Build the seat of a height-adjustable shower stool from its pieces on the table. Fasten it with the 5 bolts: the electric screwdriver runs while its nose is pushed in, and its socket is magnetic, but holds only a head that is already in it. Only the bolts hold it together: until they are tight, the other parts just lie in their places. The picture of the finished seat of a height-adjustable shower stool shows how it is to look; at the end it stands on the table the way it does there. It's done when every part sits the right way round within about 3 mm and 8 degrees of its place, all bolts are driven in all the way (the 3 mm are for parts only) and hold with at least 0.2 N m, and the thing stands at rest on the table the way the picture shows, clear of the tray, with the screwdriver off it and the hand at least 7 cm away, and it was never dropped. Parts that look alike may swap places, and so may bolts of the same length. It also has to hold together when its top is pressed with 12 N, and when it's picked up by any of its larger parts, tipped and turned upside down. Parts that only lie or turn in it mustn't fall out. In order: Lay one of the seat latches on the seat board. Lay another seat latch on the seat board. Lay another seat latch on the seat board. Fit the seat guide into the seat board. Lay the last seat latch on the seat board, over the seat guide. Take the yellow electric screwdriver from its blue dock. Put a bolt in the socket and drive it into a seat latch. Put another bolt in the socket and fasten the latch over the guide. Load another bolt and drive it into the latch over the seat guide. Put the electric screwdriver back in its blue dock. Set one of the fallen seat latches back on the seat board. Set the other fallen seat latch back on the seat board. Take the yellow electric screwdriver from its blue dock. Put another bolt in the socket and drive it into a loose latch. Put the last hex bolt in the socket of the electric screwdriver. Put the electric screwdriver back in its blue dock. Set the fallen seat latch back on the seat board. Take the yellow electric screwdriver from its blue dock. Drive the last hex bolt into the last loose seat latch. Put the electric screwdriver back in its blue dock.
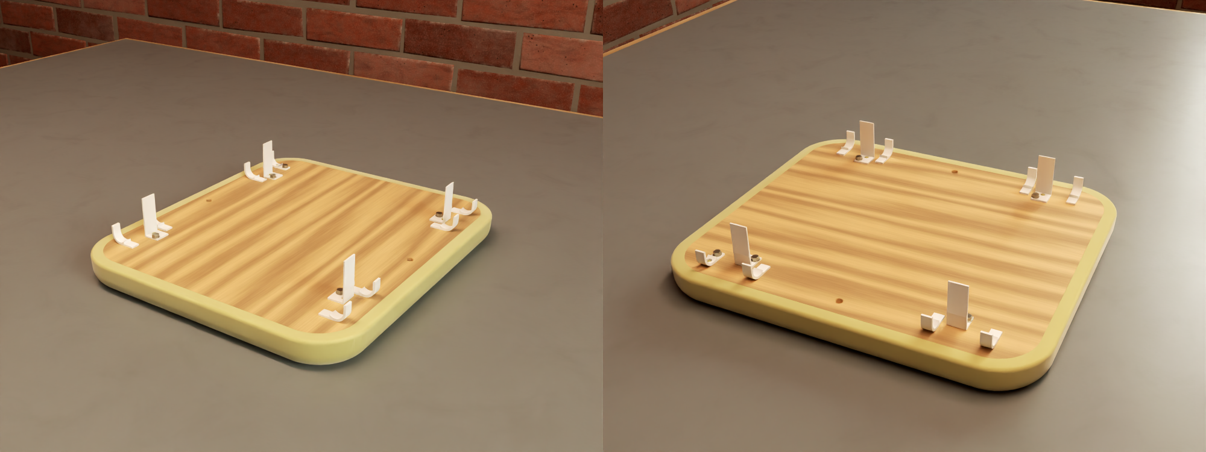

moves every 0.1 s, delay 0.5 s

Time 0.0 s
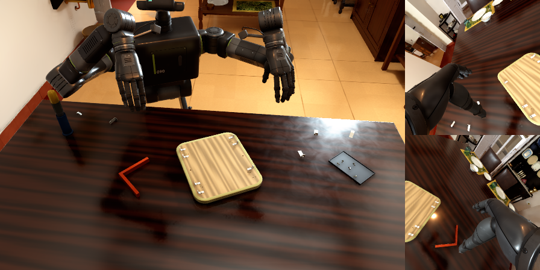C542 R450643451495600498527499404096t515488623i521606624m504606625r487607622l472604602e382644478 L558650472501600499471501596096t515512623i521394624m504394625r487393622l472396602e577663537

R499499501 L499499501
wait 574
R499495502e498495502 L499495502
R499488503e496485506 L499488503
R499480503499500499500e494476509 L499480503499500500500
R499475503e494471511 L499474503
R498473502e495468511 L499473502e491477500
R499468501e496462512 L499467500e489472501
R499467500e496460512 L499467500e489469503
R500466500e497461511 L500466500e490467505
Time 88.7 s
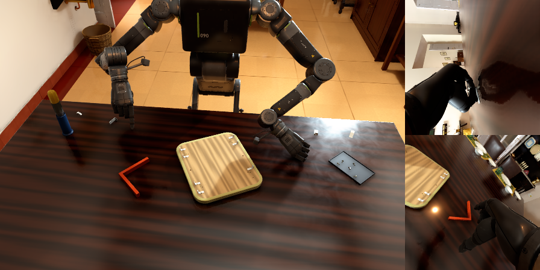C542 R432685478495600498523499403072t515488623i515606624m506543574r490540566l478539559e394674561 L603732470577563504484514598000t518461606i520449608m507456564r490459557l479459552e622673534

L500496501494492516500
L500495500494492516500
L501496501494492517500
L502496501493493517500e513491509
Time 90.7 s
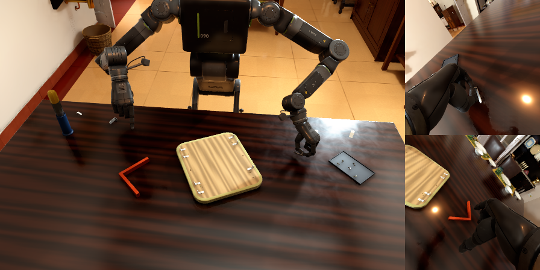C542 R432685478495600498523499403072t515488623i515606624m506543574r490540566l478539559e394674561 L602731470491596474428512568000t517461607i519450608m507455562r490457556l478458551e639663553

L500503501492495509500
L500504500495497506500
L499503500
L499501500499499501500
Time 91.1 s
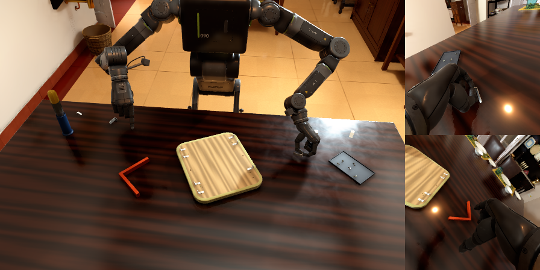C542 R432685478495600498523499403072t515488623i515606624m506543574r490540566l478539559e394674561 L601732470477587457419507558000t517461607i519450608m507455562r490457556l478458551e641662557

hold
hold
hold
hold
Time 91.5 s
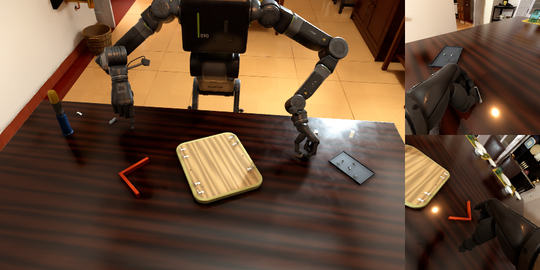C542 R432685478495600498523499403072t515488623i515606624m506543574r490540566l478539559e394674561 L601733470470579447415502552000t518461607i519450608m507455562r490457556l478458551e641663561

hold
hold
L500500500
Li501505497
L500499500
hold
L500499500
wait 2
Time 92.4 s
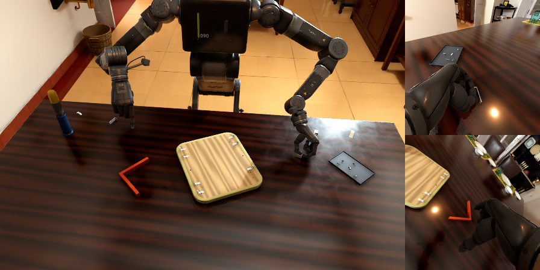C542 R432685478495600498523499403072t515488623i515606624m506543574r490540566l478539559e394674561 L601733470470579446414503551000t518461607i519450608m507455562r490457556l478458551e641664561

hold
hold
Le496513512
Lt501496497i501503498
Lt500499500i500501500
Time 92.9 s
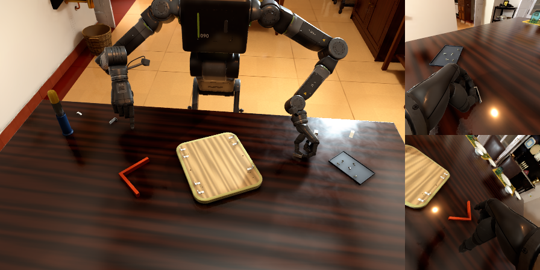C542 R432685478495600498523499403072t515488623i515606624m506543574r490540566l478539559e394674561 L601733470470579446414503551000t518461607i519450608m507455562r490457556l478458551e641664561

Lt500501500i500499500
Lt500502500i500498500
Lt500503500i500497501
Lt500504500i499496501m500500501
Lt500508501i498490500m500501505r500501504l500501503
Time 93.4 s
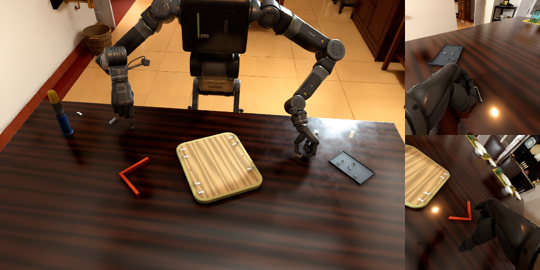C542 R432685478495600498523499403072t515488623i515606624m506543574r490540566l478539559e394674561 L601734470470579446414502551000t518461606i520450608m507455562r490457556l478458551e640667564

Lt500505500m500502507
Lt500501499m500501507r500503504l501503504
Lm500500506r500501505l501501504
L501496502t500499500r500501505l500501504
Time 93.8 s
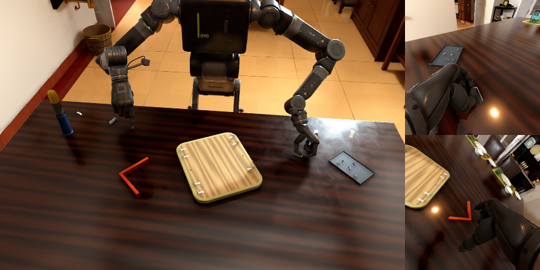C542 R432685478495600498523499403072t515488623i515606624m506543574r490540566l478539559e394674561 L601733470470579446414503551000t518464607i519447609m507455562r490457556l478458551e640667564

L503489505r500499503
L504484507m500500502r500500502l500500502
L503485507
L502489505
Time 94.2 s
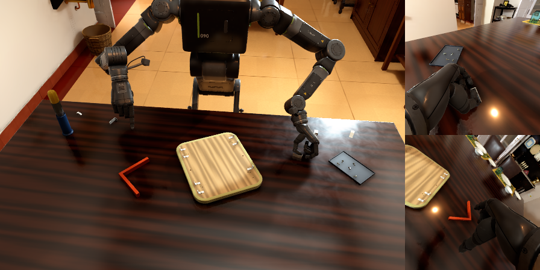C542 R432685478495600498523499403072t515488623i515606624m506543574r490540566l478539559e394674561 L601733470470579446414503551006t518469606i518438608m507457570r490460561l479461555e640667564

hold
L500498501
hold
hold
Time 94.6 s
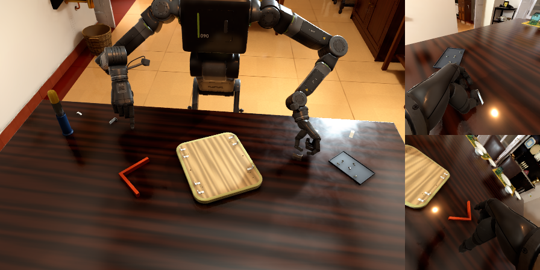C542 R432685478495600498523499403072t515488623i515606624m506543574r490540566l478539559e394674561 L602729472470579446414503551005t518468607i518438608m507457574r490460565l479461559e642664565

hold
hold
hold
hold
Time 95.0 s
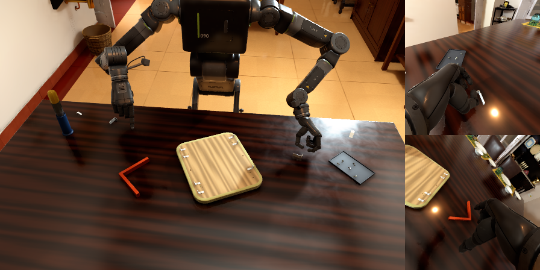C542 R432685478495600498523499403072t515488623i515606624m506543574r490540566l478539559e394674561 L603727473470579446414503551005t518468607i518438608m507457574r490460566l479461559e643661565

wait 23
L500499499502502498500
L500499498505504495500
L500499497508507492500
L499499496510509490500
L499498495510511490500
L498498495510512491500
L499498496510512491500
L499498496510513492500
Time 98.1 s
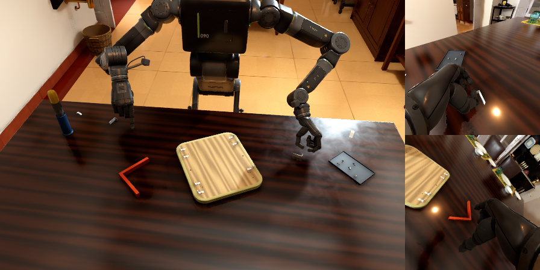C542 R432685478495600498523499403072t515488623i515606624m506543574r490540566l478539559e394674561 L603727472471581449416504554005t518468607i518438608m507457574r490460566l479461559e643660564

L499499496510514493500
L499499496509514493500
L499499496509515494500
L499498496508515495500
